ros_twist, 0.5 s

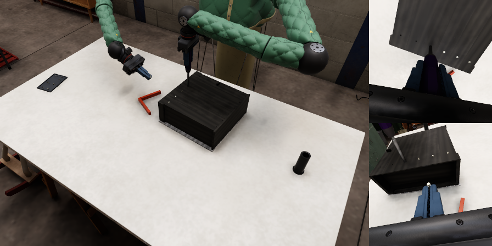R 660 -135 924, 1 91 -41, 100 -1 0, 2. L 580 46 1034, -1 0 -100, 100 6 -1, 27. Base. Camera 1524 628 1758, -59 -38 -71, -54 84 0

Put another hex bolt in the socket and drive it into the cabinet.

right_twist: {linear: {x: 0.001, y: 0.000, z: -0.001}, angular: {x: 0.00, y: 0.00, z: 0.00}}
right_gripper: {position: 0.000}
left_twist: {linear: {x: 0.002, y: -0.002, z: 0.036}, angular: {x: 0.00, y: 0.00, z: 0.00}}
left_gripper: {position: 0.018}
cmd_vel: {linear: {x: 0.000, y: 0.000}, angular: {z: 0.000}}
